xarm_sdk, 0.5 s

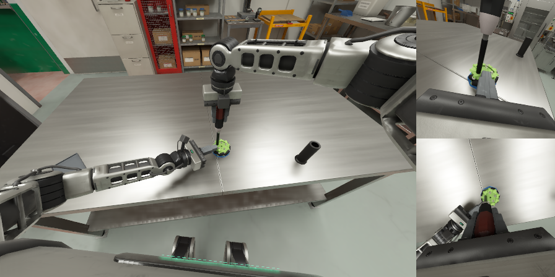R 493 -1 185, 0 0 -100, 20 -98 0, 30. L 463 12 45, 56 -80 -21, -82 -58 0, 0. Base. Head 5 50. Camera 116 7 520, 64 6 -77, 9 -100 0
right.set_servo_cartesian([493.2, -0.8, 184.5, -179.9, -0.2, 11.3])
right.set_gripper_position(228)
left.set_servo_cartesian([462.6, 12.4, 45.3, -179.5, -78.0, -55.3])
left.set_gripper_position(0)
base.move(0.0, 0.0, 0.0)
head.move(5.0, 50.1)

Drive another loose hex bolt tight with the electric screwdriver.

right.set_servo_cartesian([492.3, -1.0, 178.4, -179.9, 0.2, 11.3])
right.set_gripper_position(147)
left.set_servo_cartesian([463.0, 12.4, 45.0, -179.7, -78.0, -55.1])
left.set_gripper_position(2)
